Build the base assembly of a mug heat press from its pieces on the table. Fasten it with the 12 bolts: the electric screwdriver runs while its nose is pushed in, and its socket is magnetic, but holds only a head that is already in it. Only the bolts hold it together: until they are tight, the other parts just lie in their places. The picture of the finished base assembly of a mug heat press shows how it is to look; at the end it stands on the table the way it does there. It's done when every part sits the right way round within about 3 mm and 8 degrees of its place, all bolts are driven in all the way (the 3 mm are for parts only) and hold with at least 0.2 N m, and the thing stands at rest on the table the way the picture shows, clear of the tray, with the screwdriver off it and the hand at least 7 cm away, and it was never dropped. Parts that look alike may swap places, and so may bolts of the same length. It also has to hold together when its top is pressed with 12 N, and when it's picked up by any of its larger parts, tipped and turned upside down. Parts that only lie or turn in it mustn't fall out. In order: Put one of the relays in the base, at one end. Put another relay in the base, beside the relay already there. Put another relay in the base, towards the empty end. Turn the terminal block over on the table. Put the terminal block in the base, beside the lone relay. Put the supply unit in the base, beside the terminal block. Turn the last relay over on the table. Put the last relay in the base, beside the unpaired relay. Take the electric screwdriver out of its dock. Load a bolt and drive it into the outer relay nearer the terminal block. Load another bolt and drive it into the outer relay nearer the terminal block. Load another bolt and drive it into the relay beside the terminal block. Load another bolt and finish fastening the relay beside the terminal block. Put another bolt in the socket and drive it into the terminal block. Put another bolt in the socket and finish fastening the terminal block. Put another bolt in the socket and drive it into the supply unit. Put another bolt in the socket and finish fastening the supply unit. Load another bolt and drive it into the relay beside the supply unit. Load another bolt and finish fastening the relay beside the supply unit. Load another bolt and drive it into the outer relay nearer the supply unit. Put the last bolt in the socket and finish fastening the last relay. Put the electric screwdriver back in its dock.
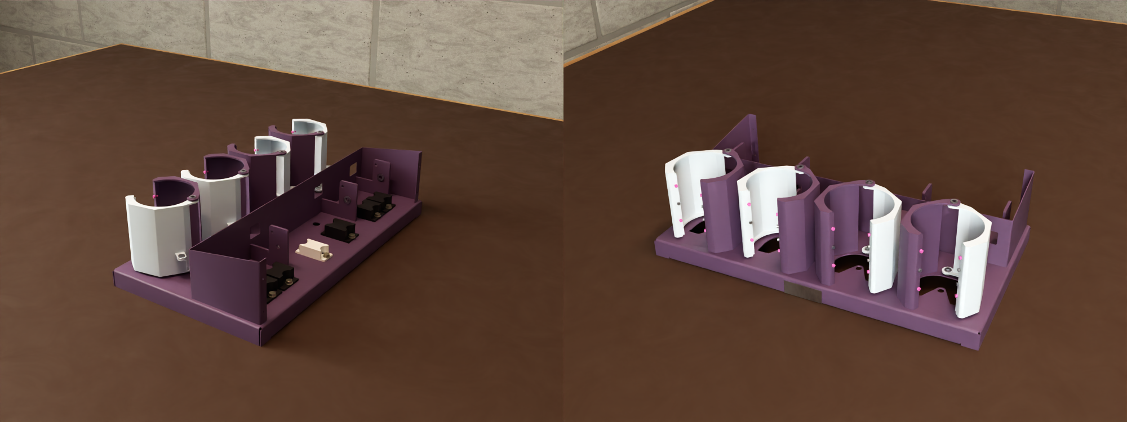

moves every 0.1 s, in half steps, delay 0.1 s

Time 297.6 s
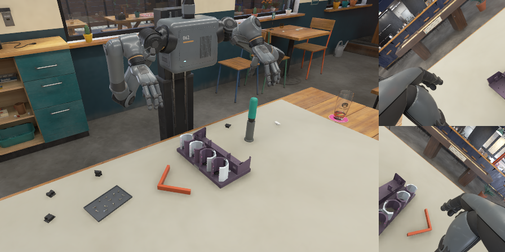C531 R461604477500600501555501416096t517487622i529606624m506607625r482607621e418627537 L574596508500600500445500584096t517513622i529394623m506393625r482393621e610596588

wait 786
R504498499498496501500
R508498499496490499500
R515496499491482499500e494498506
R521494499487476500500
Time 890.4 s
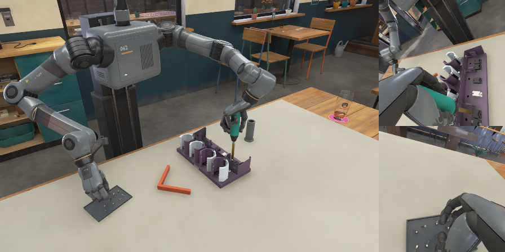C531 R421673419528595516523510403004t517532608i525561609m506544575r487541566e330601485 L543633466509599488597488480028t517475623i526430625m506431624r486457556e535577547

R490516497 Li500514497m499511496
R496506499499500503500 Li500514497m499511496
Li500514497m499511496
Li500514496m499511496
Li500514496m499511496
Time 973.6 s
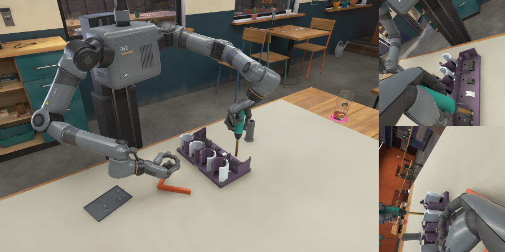C531 R484655451564493576568552448000t518539607i524550609m506544568r487542560e359623469 L548633470509599489597489480028t517475623i526429624m506431624r486457556e536577549

Li501514497m499511496
Li501514497m499511496
Li501514497m499511496
Li501513497m499511496
Li501513497m499511496
Li501514497m499511496
Li501514497m499511496
Li501514497m499511496
Li501513496m499511496
Li501513496m499511496
Li501513496m499511496
Li501513497m499511496
Li501513497m499511496
Li501513497m499511496
Li501514497m499511496
Li501514497m499511496
Li501514497m499511496
Li501513497m499511496
Li501513497m499511496
Li501513497m499511496
Li501514497m499511496
Li501514497m499511496
Li501514497m499511497
Li501513496m499511496
Li501513496m499511496
Li501513497m499511496
Li501513497m499511496
Li501513497m499511496
Li501514497m499511496
Li501514497m499511496
Li501514497m499511496
Li501513497m499511496
Li501513497m499511496
Li501513497m499511496
Li501514497m499511496
Li501514497m499511496
Lt502473491i501513497m499511496
Ri500498499 Li501513496m499511496
Li501513496m499511496
Li501513497m499511496
Li501513497m499511496
Li501513497m499511496
Li501514497m499511496
Li501514497m499511496
Li501514497m499511496
Li501513497m499511496
Li501513497m499511496
Li501513497m499511496
Li501513497m499511496
Li501513497m499511496
Li501513497m499511496
Li501513497m499511496
Li501513497m499511496
Li501513497m499511496
Li501513497m499511496
Li501513497m499511496
Li501513497m499511496
Li501513497m499511496
Li501513497m499511496
Li501513497m499511496
Li501513497m499511496
Li501513496m499511496
Li501513496m499511496
Li501513497m499511496
Li501513497m499511496
Li501513497m499511496
Li501514497m499511496
Li501514497m499511496
Li501514497m499511496
Li501513497m499511496
Li501513497m499511496
Li501513497m499511496
Li501513497m499511496
Li501513497m499511496
Li501513497m499511496
Li501513497m499511496
L500496500i501513497m499511496
L498486501500498500500i501513497m499511496
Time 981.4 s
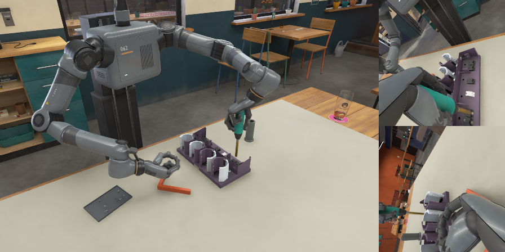C531 R484655451564493576568552448000t518539607i524550609m506544568r487542560e359623469 L548633470509599489597489480028t517475623i526429624m506431624r486457556e536577549

L494474500i501513497m499511496
L487458498500496500500i501513497m499511496
L477442495500494500500i501513497m499511496
L466428493500492500500i501513497m499511496
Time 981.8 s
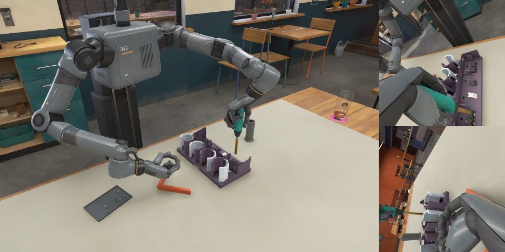C531 R484656451564493576568552448000t518539607i524550609m506544568r487542560e359623469 L546629470509599489598489482028t517475623i526429624m506431624r486457556e537576550

L452422491500490500500i501513497m499511496e508470512
L437426488500488500500i501513497m499511496
L425436486500488500500i501513497m499511496
L414448485500490500500i501513497m499511496
